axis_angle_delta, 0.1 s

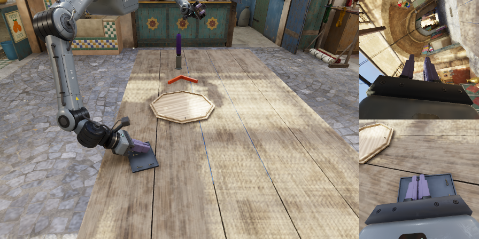R 303 -598 29, 67 48 -56, 58 -82 0, 6. L 426 166 411, 20 -96 21, 61 -4 -79, 27. Base. Camera 537 -1257 595, -13 83 -54, 99 16 1

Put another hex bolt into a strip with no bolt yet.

right position: 1.8 0.9 2.1; rotation: -0.39 0.75 -0.53 1.9; gripper: 0.0
left position: 0.0 0.0 0.0
